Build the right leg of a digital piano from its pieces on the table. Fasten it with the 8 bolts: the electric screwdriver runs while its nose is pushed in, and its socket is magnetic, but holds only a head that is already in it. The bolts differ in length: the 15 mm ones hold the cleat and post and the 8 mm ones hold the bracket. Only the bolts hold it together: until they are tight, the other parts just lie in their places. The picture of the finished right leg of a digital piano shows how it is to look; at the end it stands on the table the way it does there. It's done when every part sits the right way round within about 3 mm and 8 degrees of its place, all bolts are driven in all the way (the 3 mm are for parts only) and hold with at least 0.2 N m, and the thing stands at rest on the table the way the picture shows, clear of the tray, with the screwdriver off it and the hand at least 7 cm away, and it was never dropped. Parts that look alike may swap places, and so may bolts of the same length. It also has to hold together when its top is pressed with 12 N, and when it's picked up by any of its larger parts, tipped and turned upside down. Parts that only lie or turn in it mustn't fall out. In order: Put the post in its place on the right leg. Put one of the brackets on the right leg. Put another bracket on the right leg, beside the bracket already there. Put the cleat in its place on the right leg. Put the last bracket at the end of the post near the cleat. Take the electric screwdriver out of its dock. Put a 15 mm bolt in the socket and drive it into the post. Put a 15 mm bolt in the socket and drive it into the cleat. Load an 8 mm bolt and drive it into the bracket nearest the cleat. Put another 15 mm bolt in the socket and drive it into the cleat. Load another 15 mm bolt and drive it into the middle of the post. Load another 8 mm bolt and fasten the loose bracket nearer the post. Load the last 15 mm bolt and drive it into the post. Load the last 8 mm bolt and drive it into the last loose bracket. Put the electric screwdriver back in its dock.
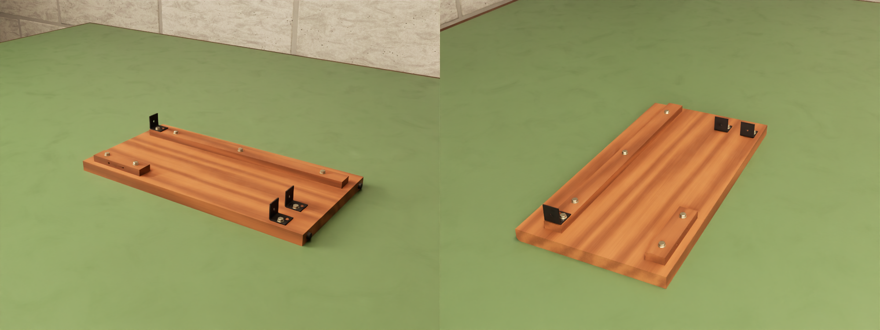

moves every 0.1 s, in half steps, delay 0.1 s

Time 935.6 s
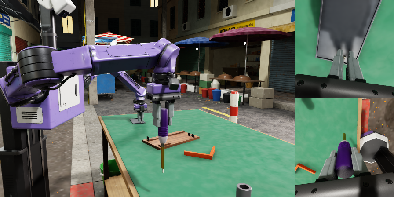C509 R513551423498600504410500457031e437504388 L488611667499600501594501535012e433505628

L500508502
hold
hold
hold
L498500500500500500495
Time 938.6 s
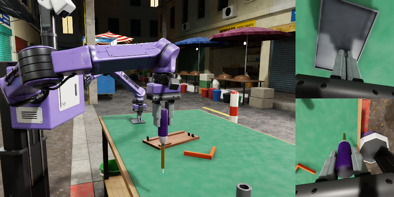C509 R513551423498600504410500457031e437504388 L486612673499600500594501535006e432508630

hold
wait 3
L500500500500500500506
hold
hold
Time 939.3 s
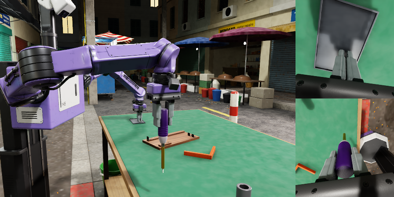C509 R513551423498600504410500457031e437504388 L486612673499600501594501535012e432508630

hold
L498496500
L498492500
L500484498
L502476496500500498500
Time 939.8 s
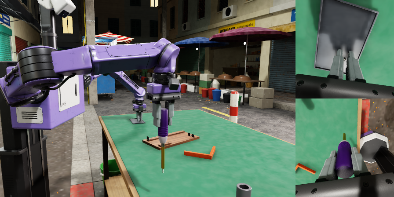C509 R513551423498600504410500457031e437504388 L486611673499600501594501535012e432508629

L504472488
L506472480
L508478474500500500497
L510486474
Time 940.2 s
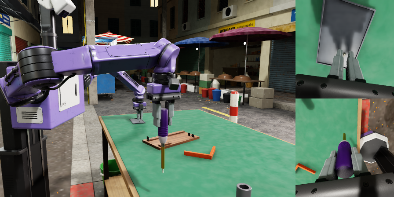C509 R513551423498600504410500457031e437504388 L486608671500600501594500535012e432504629

L508494480
hold
hold
hold
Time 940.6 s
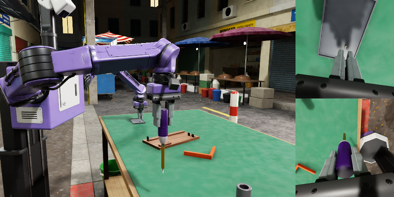C509 R513551423498600504410500457031e437504388 L488606668500600501594500535008e433501627

hold
hold
hold
hold
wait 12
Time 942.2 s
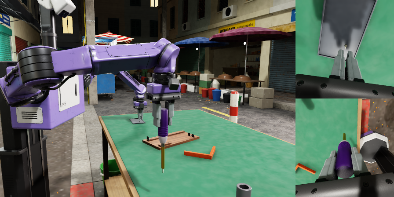C509 R513551423498600504410500457031e437504388 L488606668500600501594500535008e433501627

hold
hold
hold
hold
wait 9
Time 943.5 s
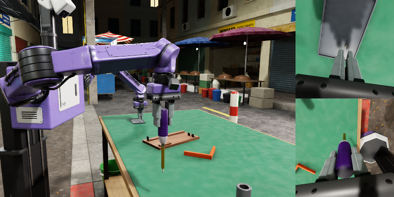C509 R513551423498600504410500457031e437504388 L488606668500600501594500535008e433501627

hold
hold
hold
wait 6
L498504500500498500500
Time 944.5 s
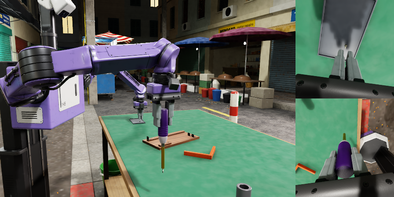C509 R513551423498600504410500457031e437504388 L488606668500600501594500535008e433501627

L498510500
L500522500500496500500
L500530500500496500500
L500532498
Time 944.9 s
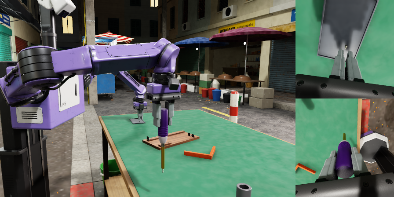C509 R513551423498600504410500457031e437504388 L488607668500600501593500536008e433502627

L500526498
L502516498
hold
hold
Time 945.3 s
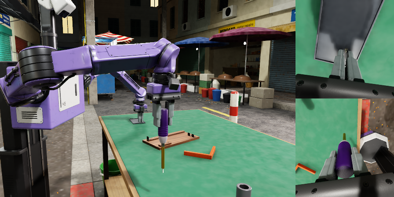C509 R513551423498600504410500457031e437504388 L488612667500600501593500537008e434505628

hold
hold
hold
hold
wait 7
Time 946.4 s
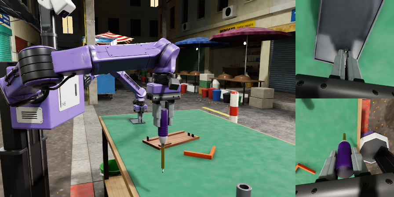C509 R513551423498600504410500457031e437504388 L488612667500600501593500537008e434505628

L500500498
hold
hold
L498500500
hold
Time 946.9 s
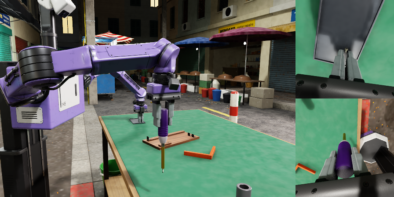C509 R513551423498600504410500457031e437504388 L488612667500600501593500537008e434505628

hold
hold
hold
hold
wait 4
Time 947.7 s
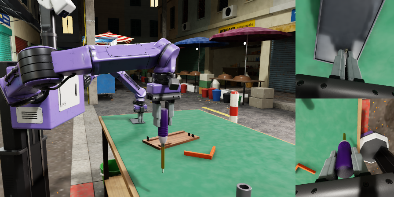C509 R513551423498600504410500457031e437504388 L488612667500600501593500537008e434505628

hold
hold
hold
L500500502
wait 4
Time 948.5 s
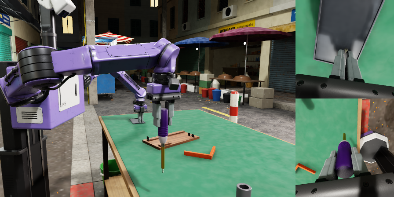C509 R513551423498600504410500457031e437504388 L488612667500600501593500537008e434506628

hold
hold
hold
hold
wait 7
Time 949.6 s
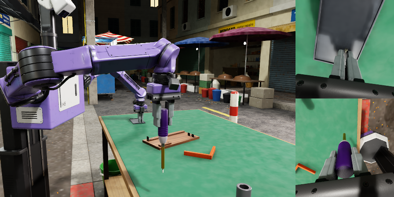C509 R513551423498600504410500457031e437504388 L488612667500600501593500537008e434506628

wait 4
L500500498500500500503
L500500498500500500503
L500500498500500500492
hold
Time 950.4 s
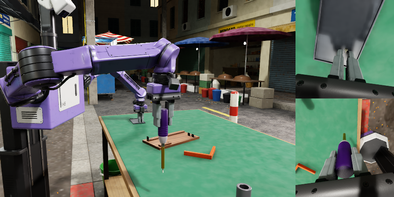C509 R513551423498600504410500457031e437504388 L488612667500600501593500537001e434505628

hold
hold
hold
hold
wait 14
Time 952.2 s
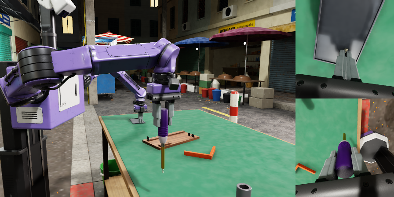C509 R513551423498600504410500457031e437504388 L488612667500600501593500537002e434505628

hold
hold
hold
hold
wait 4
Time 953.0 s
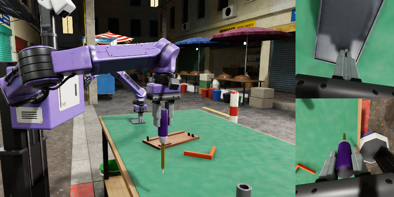C509 R513551423498600504410500457031e437504388 L488612667500600501593500537002e434505628

hold
hold
hold
hold
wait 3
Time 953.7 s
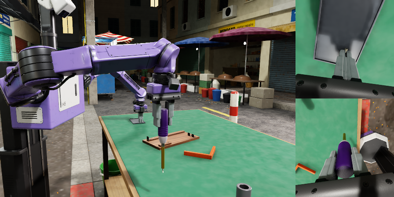C509 R513551423498600504410500457031e437504388 L488612667500600501593500537002e434505628

hold
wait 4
L500496500
L500488500
L502474494
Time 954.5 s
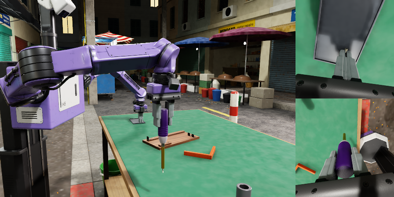C509 R513551423498600504410500457031e437504388 L488612667500600501593500537002e434505628

L504456488
L508442472
L511434450500504500500e507426464
L513436424500514500500
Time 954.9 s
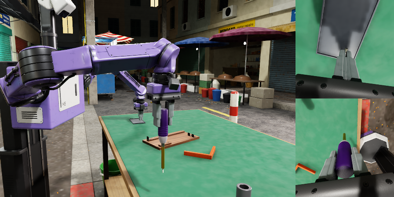C509 R513551423498600504410500457031e437504388 L489607665500600501593500537002e434500626

L512448400500528500500e515416444
L512462384498544500500e515426444
L512476372498562500500
L516484368498572500500
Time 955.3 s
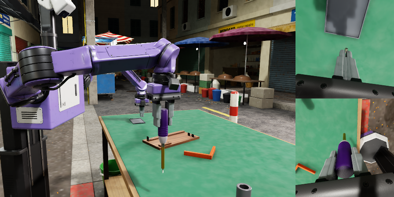C509 R513551423498600504410500457031e437505388 L491597651501600502597499525002e436487618

L520490364498580500500
L522494366498582500500
L522500366500582500500
L518502368500582500500
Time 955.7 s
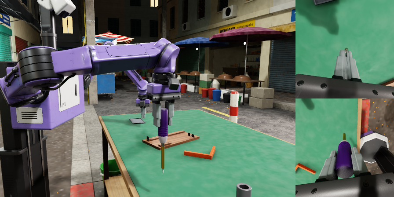C509 R513550423498600504410500457031e437505388 L495595626501600501597499476002e438479611

L514500368500580500500
L512496368498580500500
L514492368498580500500
L520490366498582500500
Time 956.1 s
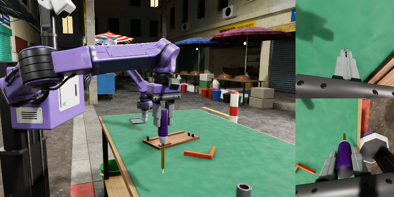C509 R513551423498600504410500457031e437505388 L498595604501600501576500435002e442478607

L522488364498582500500
L522490362498580500500
L520492362498580500500
L520494364498580500500
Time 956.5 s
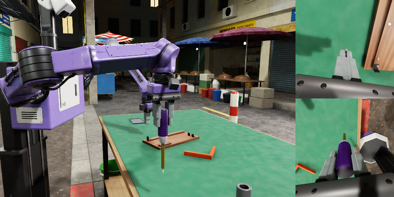C509 R513551423498600504410500457031e437505388 L502594581500600500538500408002e448478601

L522492366498580500500
L522490366498582498500
L518492364498582498500e547524459
L514492362498580498500
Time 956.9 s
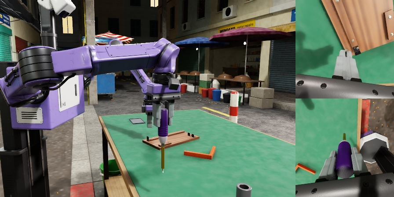C509 R513551423498600504410500457031e437505388 L505593561500600500498500400002e454480596

L512492362498580500500
L516492362498580500500
L520492364498580500500
L520494366498580500500
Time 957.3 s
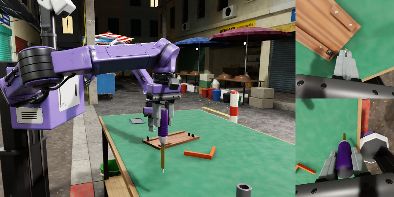C509 R513551423498600504410500457031e437505388 L507591535500600500448500415002e465486584

L516494366498580500500
L514494366498582498500
L516494366498582498500e539556427
L518496370498578498500e539574435
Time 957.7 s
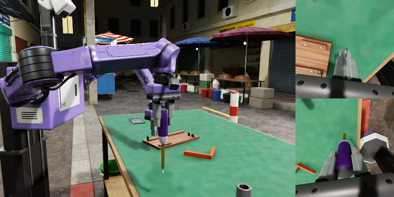C509 R513551423498600504410500457031e437505388 L510590513499600500415499447002e471492571

L518496378498574500500e537588441
R500498500 L516496396500564500500e533600455
L513496424500548500500e528596472
L509496454500528498500e518576488
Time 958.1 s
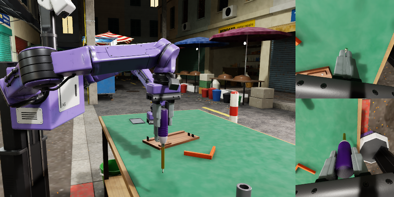C509 R513551423498600504409500457031e437505388 L513590493499600500401499487002e477508563

L508498480
L504500494498504498500
hold
hold
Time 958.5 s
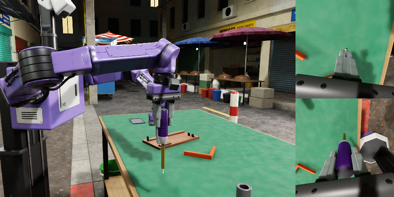C509 R513551423498600504410500457031e437505388 L514589489500600499400500495002e478513563

hold
hold
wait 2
R500498502 L500500502 B500500503
R504498508 L500500508500498500500 B500500509
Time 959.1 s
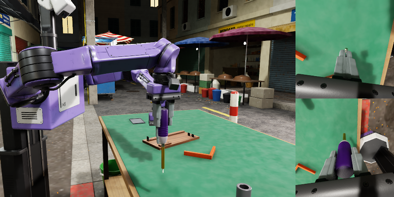C509 R513551423498600504410500457031e437505388 L514589489499600499400499495002e478513563

R510498518500496500500 L502500520500496500500 B500500518
R516498532500494500500 L502498532500494500500 B500500526
R523498544500492500500 L503498542500492500500 B500500535
R523496550498492500500 L503498546500490500500 B500500543
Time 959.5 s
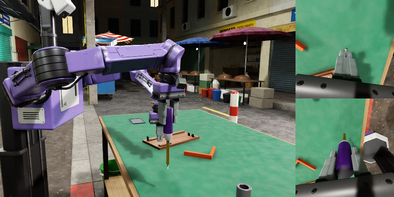C509 R519551433498600505413500451031e443504392 L514589500500600499401500488002e476513569

R523496552498490500500 L501500548500490500500 B500500551
R519498550500490500500 L497500546500490500500 B500500557
R515498548500490500500 L495500542500492500500 B500500563
R511498544500492500500e518506532 L493498538500492502500 B500500569
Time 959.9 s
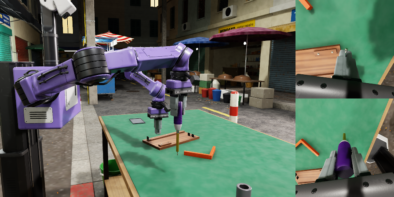C509 R531551463497600504425500434031e462503408 L513589527500600499405500467002e464511587

R507496540500492498500 L493498536500492502500 B500500574
R505498538 L490498532500492500500 B500500578
R503498534500494500500 L488500528e486502524 B500500582
R500498530500494500500 L488500524502496500500 B500500585
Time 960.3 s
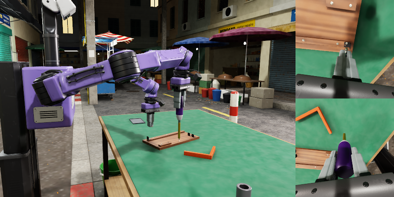C509 R536551503496600503444500417031e482504433 L503589560500600499417499444002e442510607

R498496524 L488500520500496500500 B500500587
R496496518 L490498514500496500500 B500500588
R496496512500498500500 L490498508 B500500588
B500500587
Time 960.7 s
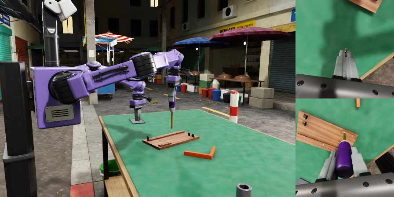C509 R529551550495600501472500404031e499504472 L480589594500600499438499422002e405510623

B500500586
R500498496 L502500498 B500500583
R502498490 L506500494 B500500580
R506498484502502500500 L510500490500502500500 B500500576
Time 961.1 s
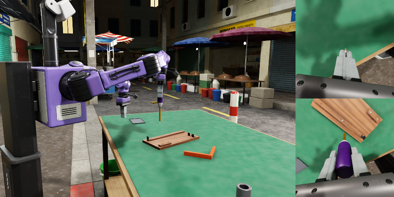C509 R514551584495600500496500400031e503504501 L456589615501600499458499409002e376510625

R510498480502504500500 L514498488500504500500 B500500571
R514496476502506500500 L518498486500506500500 B500500565
R518498474500506500500 L524498486500506500500 B500500559
R522498470500508500500 L528500486500506500500 B500500552
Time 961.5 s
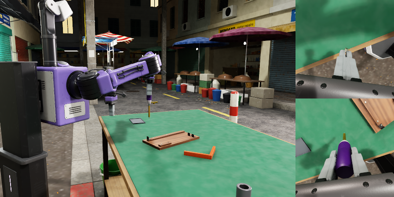C509 R499551605495600500512501401031e504504521 L436589626501600499474499404002e356510621

R524498468500508500500 L532500486500508500500 B500500545
R527498466500508500500 L534500483502508500500 B500500537
R531496464500508500500 L538498483502508500500 B500500529
R533498461500508500500 L540498481502510500500 B500500521
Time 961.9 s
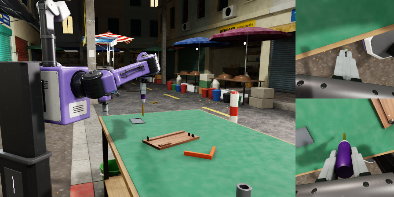C509 R492551612495600500519501402031e504504529 L428590629500600499480499402002e348511617

R535498459500510500500 L542498481500510500500 B500500512
R537498459500510500500e523508462 L544498479500510500500e536512493
R535498461500510500500 L542500481500508500500
R530498468 L534500485500508500500
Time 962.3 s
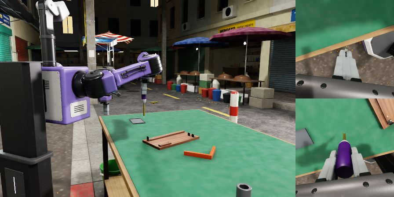C509 R496551608495600500516501401031e508504525 L432589628500600499477499403002e352513615

R518498478498506500500 L522500490
L510500496
hold
R500496500500500500500
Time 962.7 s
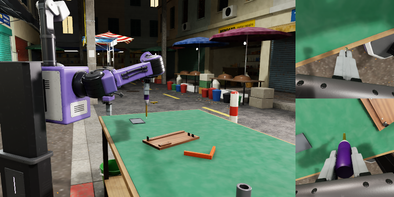C509 R498551606495600499513500401031e509505523 L435589626500600499475499403002e355513614

hold
hold
R500498498
hold
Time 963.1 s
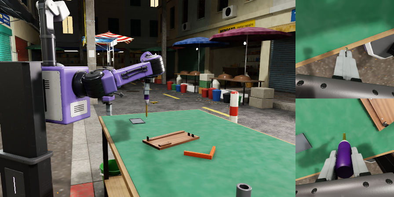C509 R498551606495600499513500401031e509505523 L435589626500600499475499403002e355513614

hold
hold
hold
hold
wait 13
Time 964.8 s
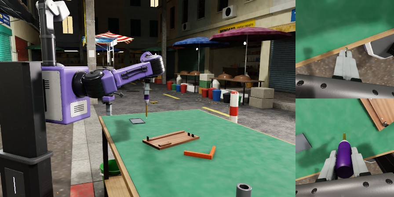C509 R498551606495600499513500401031e509505522 L435589626500600499475499403002e355513614

R510500498 L508500494500500496500
R524504494 L520500488500498490500
R554508485 L546502473498496480500
R584512477 L571502459498494468500
R610514470 L597504445495492458500
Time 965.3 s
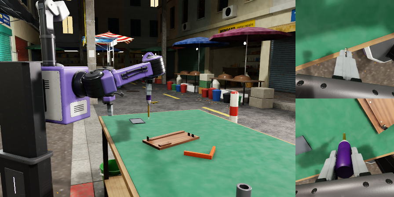C509 R503551604495600499513500401031e510505521 L440590624507600499476500403002e355514614

R628518466e516524476 L615502436495490448500e512530500
R635518464 L625502430493488444500
R639520464 L627502430491490440500
R635522464 L625500432489490440500e524544494
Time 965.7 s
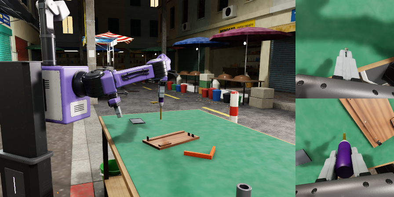C509 R524555599494600499513500401031e512509518 L458590614534594497482503402002e358517614

R631524464 L623498436489490440500
R614532468 L617500438489490444500e532550486
R594538473 L607504440491492448500
R562540481 L585506451491494458500
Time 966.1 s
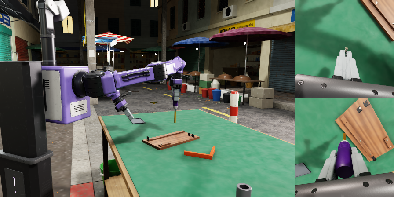C509 R547561593494600499513500401031e512514519 L481591602564576495489502401002e364527611

R534530491 L559500463494496470500
R512520498 L532498478496498482500
hold
L504498496
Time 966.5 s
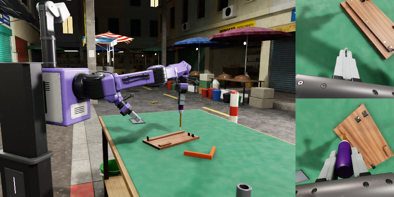C509 R552565592495600500513500401031e512516520 L488591598574567494491500400002e368530610

hold
hold
hold
hold
hold
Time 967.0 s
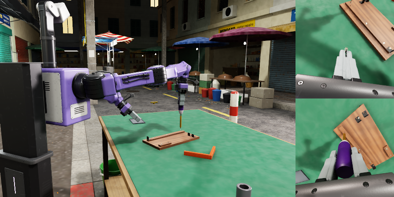C509 R552565592495600499513500401031e512516520 L489591598574567494491500400002e368530610

hold
hold
hold
hold
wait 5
